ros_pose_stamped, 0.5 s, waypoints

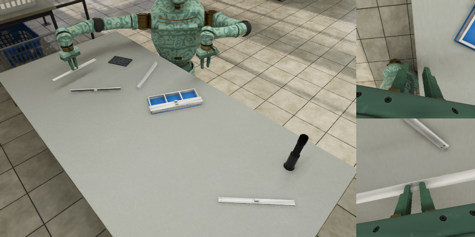R 506 -669 112, 0 0 -100, 74 -68 0, 17. L 551 150 113, 0 0 -100, 37 -93 0, 30. Base. Camera 1886 -84 965, -72 3 -70, 5 100 -1
right_pose: {position: {x: 0.5062, y: -0.6692, z: 0.1121}, orientation: {x: -0.916, y: -0.402, z: 0.000, w: 0.001}}
right_gripper: {position: 0.0168}
left_pose: {position: {x: 0.5508, y: 0.1497, z: 0.1129}, orientation: {x: 0.982, y: 0.190, z: 0.001, w: 0.000}}
left_gripper: {position: 0.0298}
base: {forward: 0.0000, left: 0.0000, turn_left: 0.000}

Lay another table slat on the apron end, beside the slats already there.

right_pose: {position: {x: 0.5059, y: -0.6697, z: 0.1120}, orientation: {x: -0.915, y: -0.404, z: 0.000, w: -0.003}}
right_gripper: {position: 0.0000}
left_pose: {position: {x: 0.5507, y: 0.1497, z: 0.1130}, orientation: {x: 0.982, y: 0.190, z: 0.001, w: 0.000}}
base: {forward: 0.0368, left: 0.0305, turn_left: 0.002}
